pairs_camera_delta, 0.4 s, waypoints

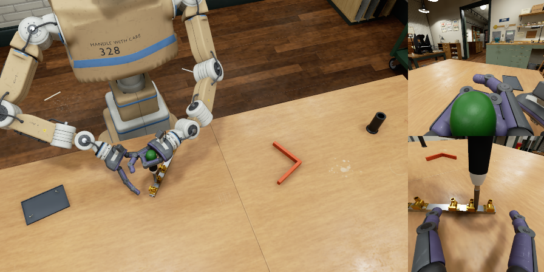R -210 135 1233, 84 50 22, -32 77 -56, 126, tips 0 -74 146, 0 74 146. L -223 110 1087, -70 57 -42, -71 -58 40, 0, tips 0 2 139, 0 18 63. Base. Camera 1131, 1 -59 -81

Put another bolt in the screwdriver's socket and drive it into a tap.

R: position x=+0 y=+0 z=+0 thumb thumb_x=+0 thumb_y=+0 thumb_z=+0 index index_x=+0 index_y=-1 index_z=+0 | L: position x=+0 y=+3 z=+5 rotation rx=+0.2 ry=+0.0 rz=+0.0 thumb thumb_x=+0 thumb_y=-5 thumb_z=-1 index index_x=-3 index_y=-29 index_z=-42 | base forward=+0 left=+0 turn_left=+0.0
